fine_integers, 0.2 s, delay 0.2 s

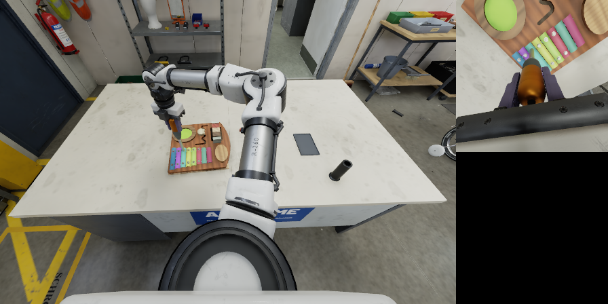R 762 222 188, 0 -1 -100, -34 -94 1, 34. Base. Head 0 52. Camera 244 0 683, 62 0 -79, 0 -100 0
76201,22244,18779,30830,-5360,72,3440,0,0,0,-6,9071

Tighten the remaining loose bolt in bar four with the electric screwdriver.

76204,21838,20013,30890,-5365,49,0,7,-20,0,-21,9071
